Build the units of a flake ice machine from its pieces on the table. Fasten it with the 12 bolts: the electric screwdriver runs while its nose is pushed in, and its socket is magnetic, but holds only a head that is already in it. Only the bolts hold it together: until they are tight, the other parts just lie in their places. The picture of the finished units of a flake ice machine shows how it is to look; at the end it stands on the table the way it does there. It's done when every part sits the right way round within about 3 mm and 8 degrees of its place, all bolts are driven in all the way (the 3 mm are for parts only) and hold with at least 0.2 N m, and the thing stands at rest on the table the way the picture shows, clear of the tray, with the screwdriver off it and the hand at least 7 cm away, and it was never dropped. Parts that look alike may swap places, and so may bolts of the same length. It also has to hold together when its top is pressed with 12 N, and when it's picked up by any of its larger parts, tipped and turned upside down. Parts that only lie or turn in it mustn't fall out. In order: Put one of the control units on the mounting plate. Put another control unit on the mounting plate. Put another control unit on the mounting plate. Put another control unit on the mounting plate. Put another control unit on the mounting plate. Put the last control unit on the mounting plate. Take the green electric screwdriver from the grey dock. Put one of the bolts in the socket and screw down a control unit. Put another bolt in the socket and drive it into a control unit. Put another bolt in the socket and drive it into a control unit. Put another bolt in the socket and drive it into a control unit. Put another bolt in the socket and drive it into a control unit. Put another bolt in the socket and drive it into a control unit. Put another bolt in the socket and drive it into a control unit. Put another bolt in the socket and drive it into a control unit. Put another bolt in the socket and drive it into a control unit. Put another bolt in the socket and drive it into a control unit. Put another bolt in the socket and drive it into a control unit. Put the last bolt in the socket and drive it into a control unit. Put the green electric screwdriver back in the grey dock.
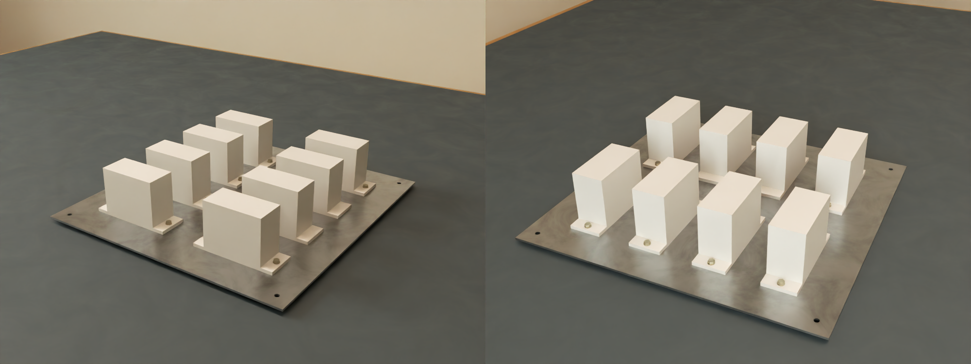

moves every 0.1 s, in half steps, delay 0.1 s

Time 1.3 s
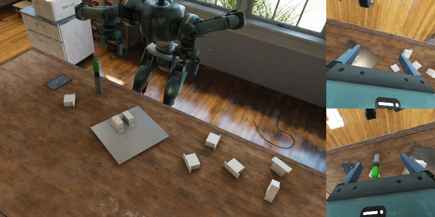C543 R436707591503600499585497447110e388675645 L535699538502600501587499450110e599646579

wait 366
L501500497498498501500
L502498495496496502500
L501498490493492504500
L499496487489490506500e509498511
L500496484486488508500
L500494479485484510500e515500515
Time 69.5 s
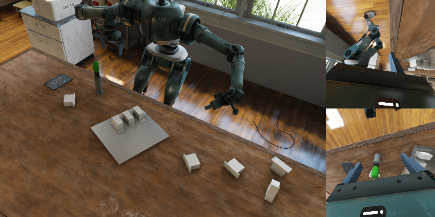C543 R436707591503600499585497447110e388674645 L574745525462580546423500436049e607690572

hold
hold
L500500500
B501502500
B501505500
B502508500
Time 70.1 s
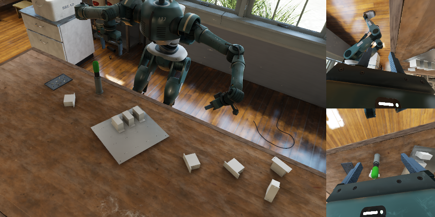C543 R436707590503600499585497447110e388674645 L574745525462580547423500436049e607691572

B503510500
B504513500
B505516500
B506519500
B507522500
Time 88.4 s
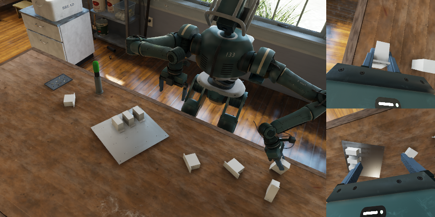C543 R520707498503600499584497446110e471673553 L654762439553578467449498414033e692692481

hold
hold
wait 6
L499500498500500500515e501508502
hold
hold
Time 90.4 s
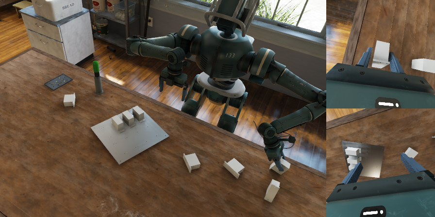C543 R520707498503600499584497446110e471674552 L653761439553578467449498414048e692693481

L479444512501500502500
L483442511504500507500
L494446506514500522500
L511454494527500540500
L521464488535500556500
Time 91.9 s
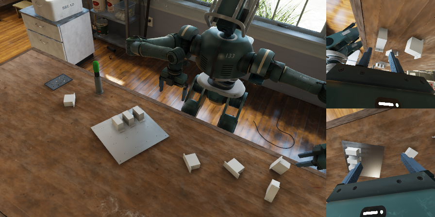C543 R520707498503600499584497446110e471674552 L663742433442574534450501413048e698687487

L509508495509500516500
hold
hold
hold
hold
hold
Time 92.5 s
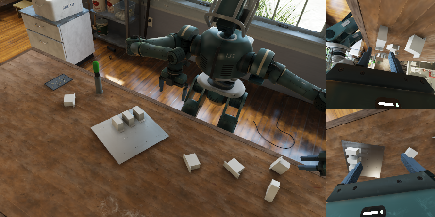C543 R520707498503600499584497446110e471674552 L665744432432562539450501413048e693692482

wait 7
L496504502
L494514506
L487530509
L480544513
L474546515
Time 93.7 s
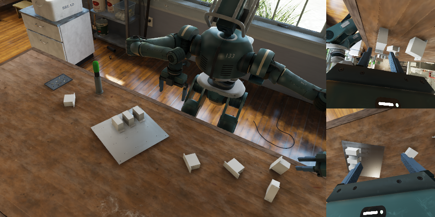C543 R520707498503600499584497446110e471674552 L663748433432562540450501413048e694692482

L472540515
L474530515
L478522514
L482516510
L488510507
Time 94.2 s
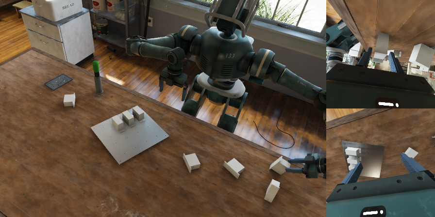C543 R520707498503600499584497446110e471674552 L657756437432562540450501413048e695693483

L495506503
hold
L500502500
hold
hold
hold
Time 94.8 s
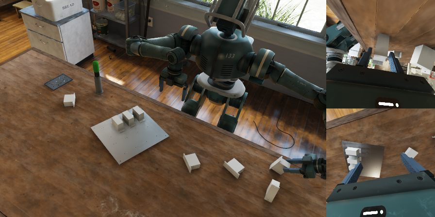C543 R520707498503600499584497446110e471674552 L655758438432562540450501413048e695693483

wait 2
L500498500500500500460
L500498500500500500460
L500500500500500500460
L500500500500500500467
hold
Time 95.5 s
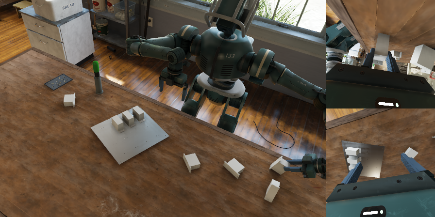C543 R520707498503600499584497446110e471674552 L655757438432562539450501413032e695693484

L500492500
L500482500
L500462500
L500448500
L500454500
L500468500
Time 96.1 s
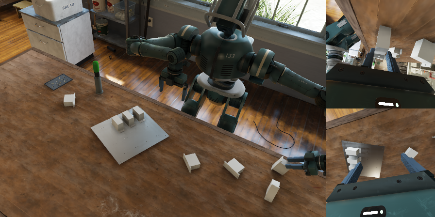C543 R520707498503600499584497446110e471674552 L656751438432562539450501413033e697690485

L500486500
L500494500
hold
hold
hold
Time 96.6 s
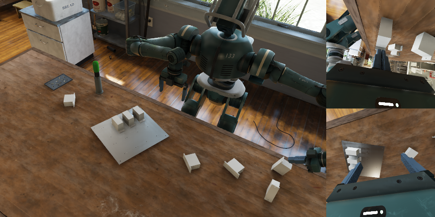C543 R520707498503600499584497446110e471674552 L655746438432562539450501413000e697689486

hold
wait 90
L500500500500500500540
L507498496500500500540
L515496490500500500540
L532492480500500500535
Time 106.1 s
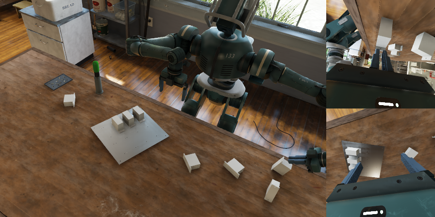C543 R520707498503600499584497446110e471674552 L656746438432562540450501413013e697689486

L548490471e479508475
L550490470
L538492477
L521496488
hold
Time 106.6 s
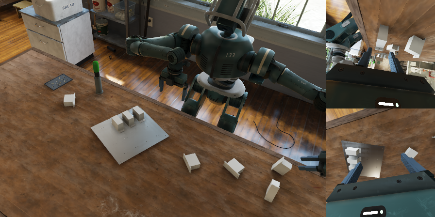C543 R520707498503600499584497446110e471674552 L666744431432562539450501413048e692692481

hold
hold
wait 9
L496508502
L491518505
L483534511
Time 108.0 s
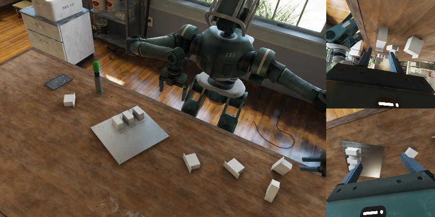C543 R520707498503600499584497446110e471674553 L667745431432562540450501413048e692692480

L476546515
L473546517
L472536515
L475526514
L480520513
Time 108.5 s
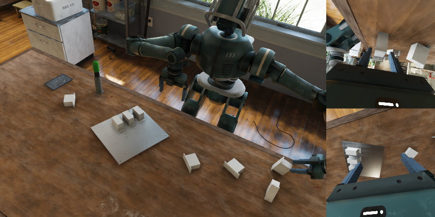C543 R520707498503600499584497446110e471674552 L660755435432562540450501413048e693693482

L485514510
L491508505
L496504502
hold
hold
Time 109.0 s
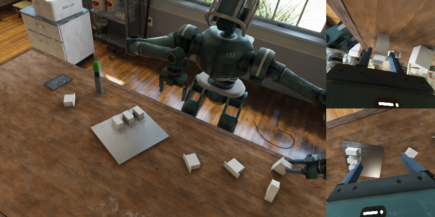C543 R520707498503600499584497446110e471674552 L657758437432562540450501413048e694693483

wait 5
L500500500500500500460
L500500500500500500460
L500500500500500500460
L500500500500500500461
hold
hold
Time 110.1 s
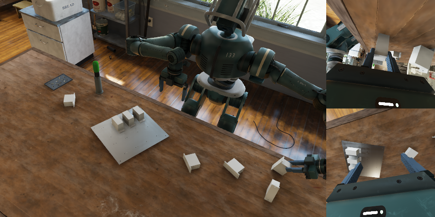C543 R520707498503600499584497446110e471674553 L657757437432562539450501413033e694693483

L500498500
L500488500
L500476500
L500458500
L500450500
L500456500
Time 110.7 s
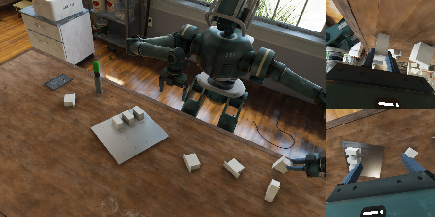C543 R520707498503600499584497446110e471674553 L657753437433562539450501413032e695691484

L500470500
hold
hold
hold
hold
hold
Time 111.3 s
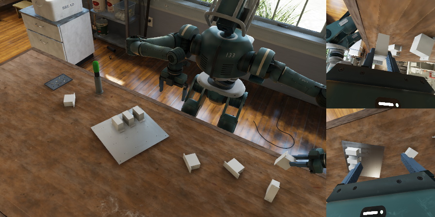C543 R520707498503600499584497446110e471674552 L658746437432562539450501413032e697689485

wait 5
L498498501
L490498503496504502500
L479498507491508505500
L454498516482518512500
L429496525473528517500
L412496530466536521500
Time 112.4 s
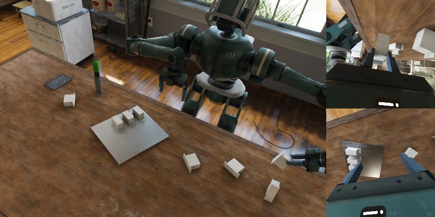C543 R520707498503600499584497446110e471674552 L653746439433562540445493417032e697688486

L402496534462542523500
L397496536462542526500
L396496539462542526500
L398496538463542527500
L399496535463544527500
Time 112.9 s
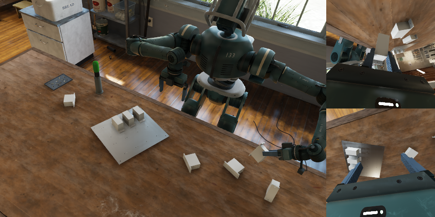C543 R520707498503600499584497446110e471674552 L627746448435562543425456450032e697688486

L396496535463544527500
L397496536463542527500e467518466
L397496536464542529500
L399496537464542529500
L399496537465542528500
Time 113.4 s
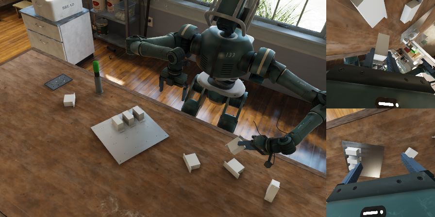C543 R520707498503600499584497446110e471674552 L601745458437562547430429500032e690694478

L399496535466542530500e445526458
L398496534466544530500
L399496535466544530500
L399494535466542533500
L400496535466542533500
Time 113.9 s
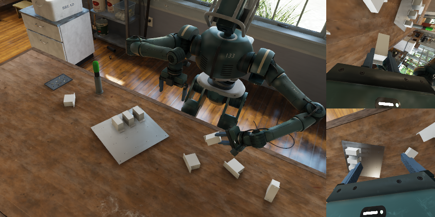C543 R520707498503600499584497446110e471674552 L574745468441561553460421547032e674701467

L399496535467542532500
L397496536467542532500
L399496535468542534500
L399498535468542534500
L399498535469542535500
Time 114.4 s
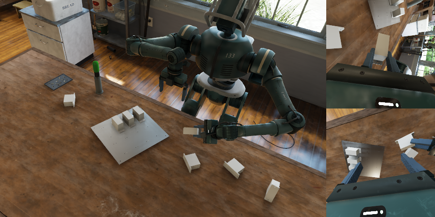C543 R520707498503600499584497446110e471674552 L548744477445561557507435576032e650709460

L399498535471542534500
L399498535471542534500
L397498536469542535500
L400498535469540535500
L406500532473540533500
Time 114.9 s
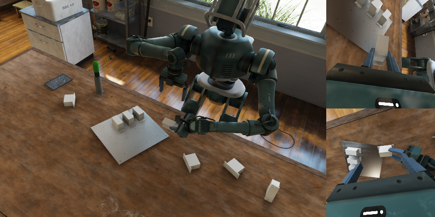C543 R520707498503600499584497446110e471674552 L521744486449560562554467577032e622713461

L420510526477534529500
L438522520483526523500
L462536514490514515500
L480546509495508507500
L492548502497504504500
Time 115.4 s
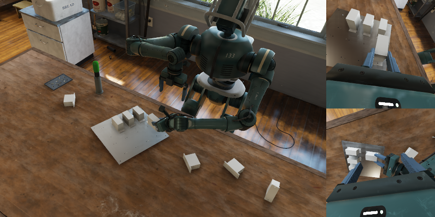C543 R520707498503600499584497446110e471674552 L502749493453560564578496562032e602715469

L497542499
L499530498
L499518498
L500508500
hold
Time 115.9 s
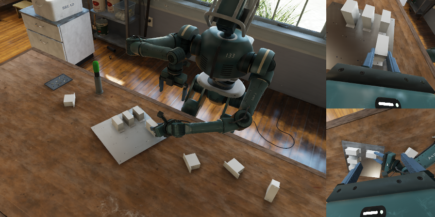C543 R520707498503600499584497446110e471674552 L500758493453560564579498561032e600719472

hold
hold
hold
hold
hold
hold
hold
hold
L500500500
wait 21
L500500500501500502500
L502500499504498503500
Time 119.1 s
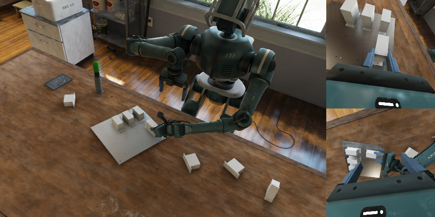C543 R520707498503600499584497446110e471674552 L500759493453560564579498561032e600719472

L501502497507498505500
L501502497507498505500
L500504500507500505500
hold
L500502500
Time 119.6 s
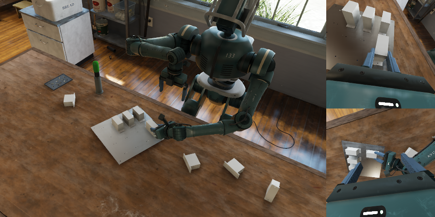C543 R520707498503600499584497446110e471674552 L501759493450555567579497561032e601721473

L499502498
L500504500
L500504500
L502504499
L500506500
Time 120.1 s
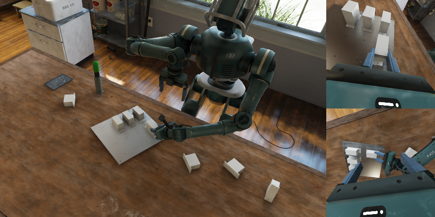C543 R520707498503600499584497446110e471674552 L501760493450554567579497561032e601722473

L500504500
hold
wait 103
L500504500500500500516
hold
hold
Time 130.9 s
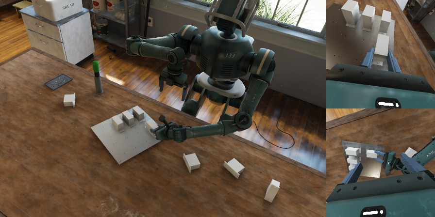C543 R520707498503600499584497446110e471674552 L501761492450554567579497561041e601722473

hold
hold
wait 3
L501496497
L503490494
L511478487
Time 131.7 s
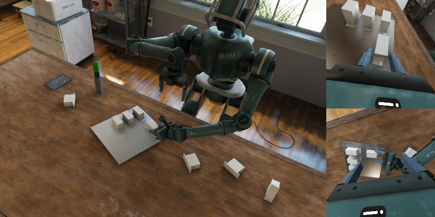C543 R520707498503600499584497446110e471674552 L501760492450554567579497561048e601722474

L520462478500498500500
L525454470502494495500
L529460470508486486500
L530472472514474476540
L532486475520460466500e548480471
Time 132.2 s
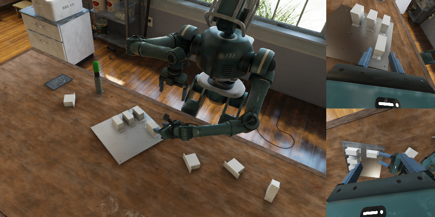C543 R520707498503600499584497446110e471674552 L507751486448555565574490567049e607719468

L535496476526450460500
L537500475530444459500
L537502475531440458500
L535502476532438459500
L536504478533438461500
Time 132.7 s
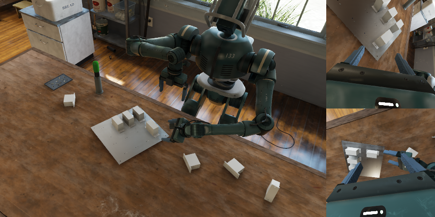C543 R520707498503600499584497446110e471674552 L516750480441561552525452584088e620714462

L536504478534438463500
L537502475536436466500
L537502475535436469500
L537502475536436471500
L535502476537434473500
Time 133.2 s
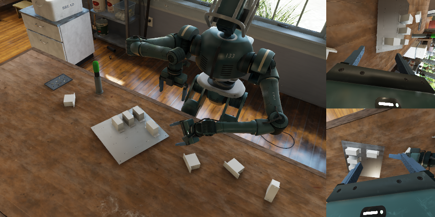C543 R520707498503600499584497446110e471674552 L525750474435567536462430561088e633708458

L537504475539434476500
L537502475539432479500
L537502475539432480500
L538500477539432483500
L539504479541432487500e540480503
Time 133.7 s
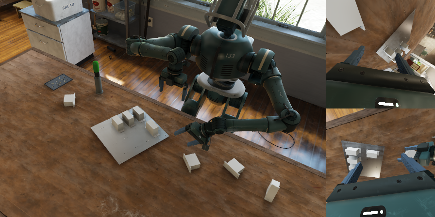C543 R520707498503600499584497446110e471674552 L534750468432571519428431500088e644702457

L538502477542432488500
L536502478541432491500
L536504478542430493500
L538502477541430496500
L538502477542430497500
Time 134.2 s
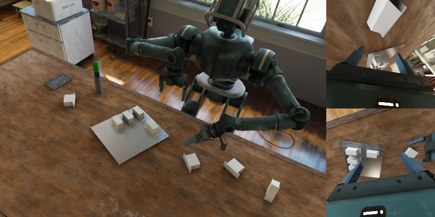C543 R520707498503600499584497446110e471674552 L544751462431573502444449435088e655699459

L532500480537440500500
L524502485526456502500
L515500490517470502500
L511500491515476503500
L512500493513478502500
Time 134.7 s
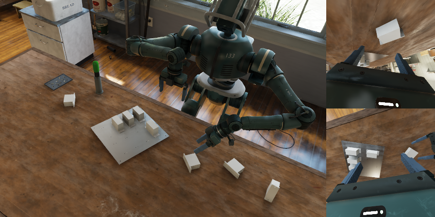C543 R520707498503600499584497446110e471674552 L550751457432573491479469407088e663702462

L511500494513478502500e515546519
L510500492514478504500e513590536
L512502493515476503500e507612551
L515502490514476504500e497610557
L515500490514474504500e488606561
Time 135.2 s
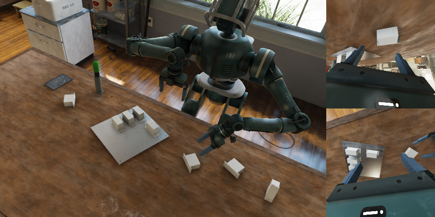C543 R520707498503600499584497446110e471674552 L553750455433573487499481402088e666717469

L515502490514474504500e478598564
L514500488516472505500e464598572
L516500487517468506500e450600583
L517500489517470506500e449582576
L511500491512478505500e459552554
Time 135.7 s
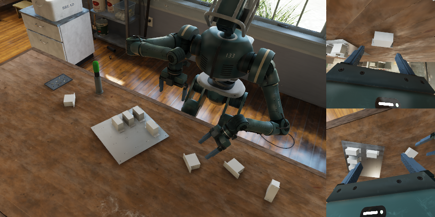C543 R520707498503600499584497446110e471674552 L558751452434572480525496403088e659743487

L504498495505488502500e475526530
hold
hold
L500500500
hold
hold
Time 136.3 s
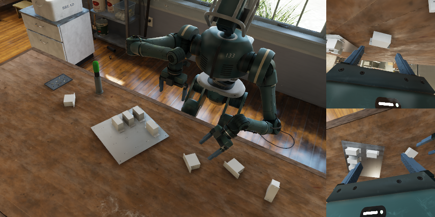C543 R520707498503600499584497446110e471674552 L559751451434572478532500405088e653750494

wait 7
L497506499
L492514498e487512514
L485530497e472524527
L477544495e457532542
L473552492500498500500e457528542
